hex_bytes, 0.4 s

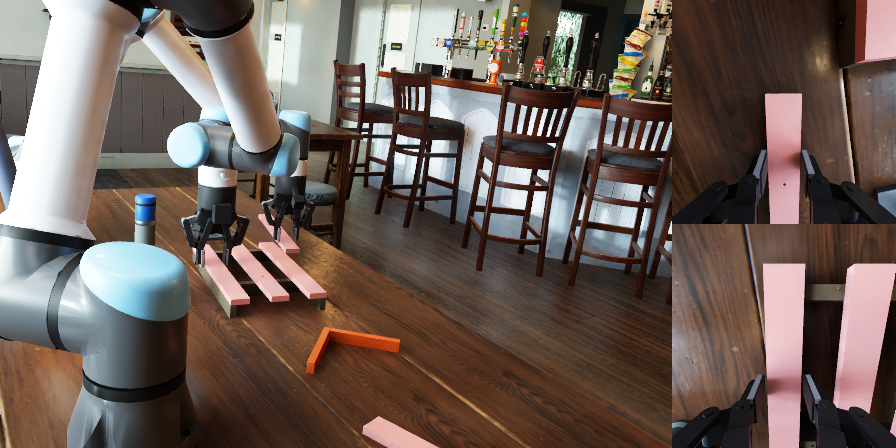R -209 428 1225, 0 100 0, 91 0 42, 43. L -80 449 1504, -1 100 0, -95 0 -31, 34. Camera 1239, 3 27 96, 100 -10 0

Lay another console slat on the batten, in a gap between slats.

7DC80A7277FF80181C7E781A80D718800800800B6C
